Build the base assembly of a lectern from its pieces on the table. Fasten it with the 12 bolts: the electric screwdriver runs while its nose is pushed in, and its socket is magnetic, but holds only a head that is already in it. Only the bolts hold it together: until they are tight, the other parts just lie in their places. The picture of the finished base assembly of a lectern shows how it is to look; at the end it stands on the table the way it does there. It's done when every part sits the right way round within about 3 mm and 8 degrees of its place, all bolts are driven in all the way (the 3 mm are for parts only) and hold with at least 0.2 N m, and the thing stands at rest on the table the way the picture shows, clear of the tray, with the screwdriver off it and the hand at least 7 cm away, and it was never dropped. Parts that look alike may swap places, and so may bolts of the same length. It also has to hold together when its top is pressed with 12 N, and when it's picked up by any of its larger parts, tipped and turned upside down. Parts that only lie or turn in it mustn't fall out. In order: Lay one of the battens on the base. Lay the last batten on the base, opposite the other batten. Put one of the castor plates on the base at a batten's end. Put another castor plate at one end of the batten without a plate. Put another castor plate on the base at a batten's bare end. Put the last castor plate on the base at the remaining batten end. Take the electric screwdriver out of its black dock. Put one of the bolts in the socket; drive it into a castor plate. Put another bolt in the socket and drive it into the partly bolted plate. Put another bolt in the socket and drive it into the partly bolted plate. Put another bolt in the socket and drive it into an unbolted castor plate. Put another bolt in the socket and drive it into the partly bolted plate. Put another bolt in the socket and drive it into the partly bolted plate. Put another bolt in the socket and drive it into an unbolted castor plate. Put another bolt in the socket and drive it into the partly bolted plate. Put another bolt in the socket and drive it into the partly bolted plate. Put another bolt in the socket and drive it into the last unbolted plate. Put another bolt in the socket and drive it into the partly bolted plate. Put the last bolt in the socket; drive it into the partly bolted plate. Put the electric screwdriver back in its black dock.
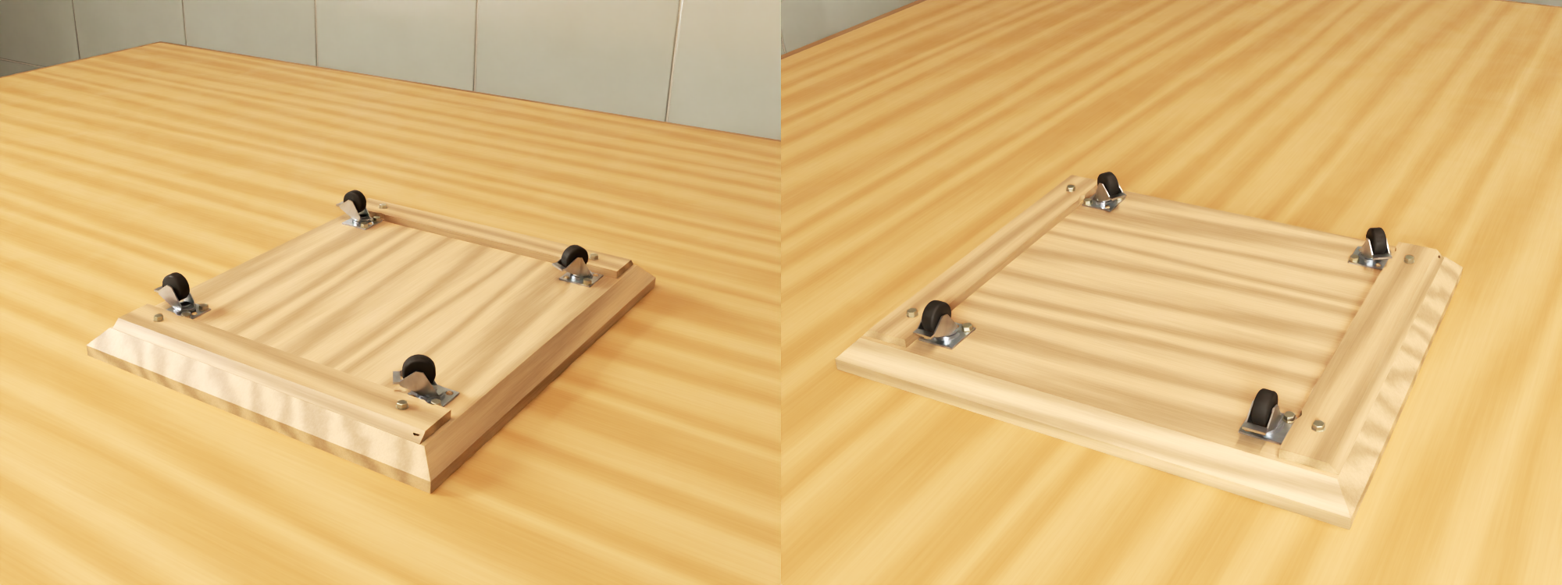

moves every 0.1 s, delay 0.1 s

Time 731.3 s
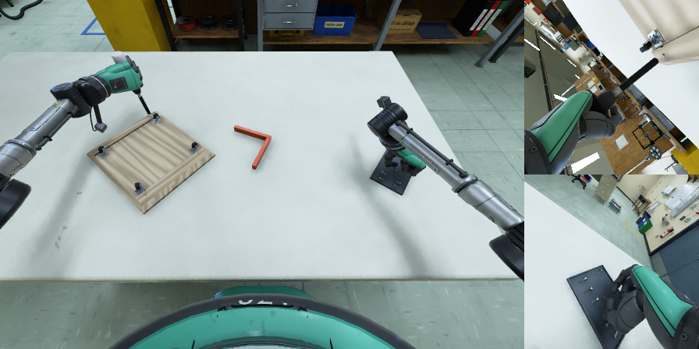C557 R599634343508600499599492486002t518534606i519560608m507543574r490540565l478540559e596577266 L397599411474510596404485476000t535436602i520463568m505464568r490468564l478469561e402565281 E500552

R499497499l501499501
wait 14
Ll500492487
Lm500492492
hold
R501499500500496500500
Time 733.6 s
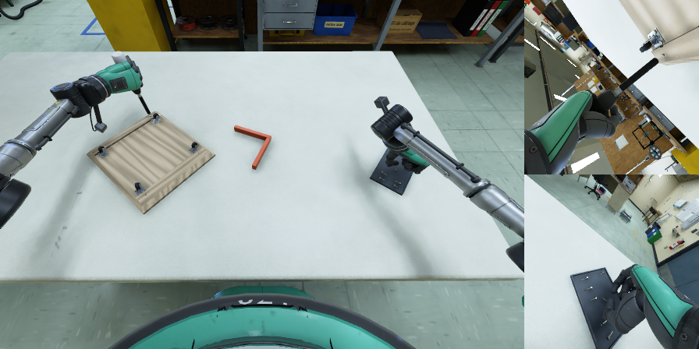C557 R599634343508600501599492510002t518534606i519560608m507543574r490540566l479539560e602575261 L397599411474510596404485476000t535436602i520463568m506464568r491468563l478469561e402565281 E500552

R501499500500474500500
R500499501501474500500
R500499501501474500500e520482484
R501499500500474500500 Lr499491491
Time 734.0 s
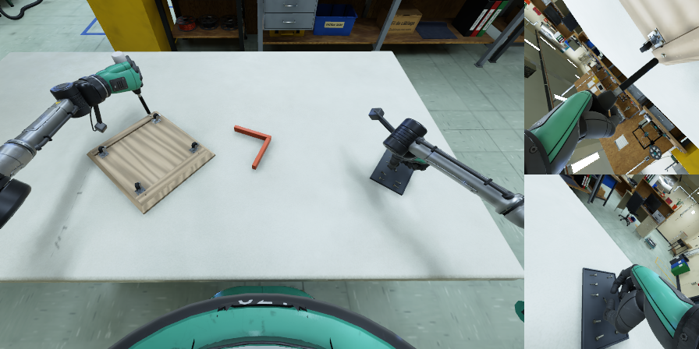C557 R599634344507600504588492547002t518534606i519560608m507543574r490540566l479539560e610570254 L397600411474510596404485476000t535436602i520463568m506464568r491468563l478469561e403565281 E500552

R501500500500474501500
R501500500500474501500
R501499500501474501500
R501499500501474500500
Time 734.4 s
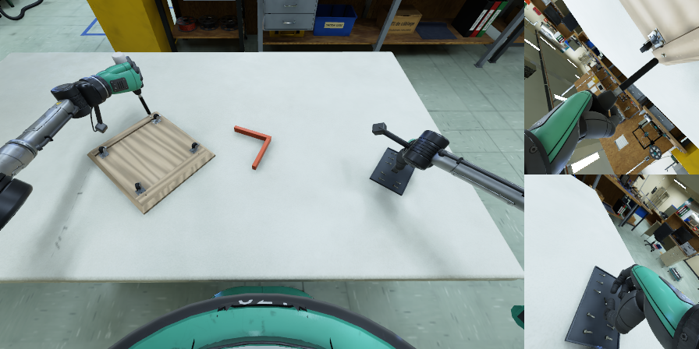C557 R599634344505600506563492577002t518534606i519560608m507543574r490540566l479539560e617562248 L397600411474510596404485476000t535436602i520463568m506464568r491468563l478469561e403565281 E500552

R501500500500474500500 Lr498491492
R501499501500474501500
R501499501500474501500
R502499501501474501500
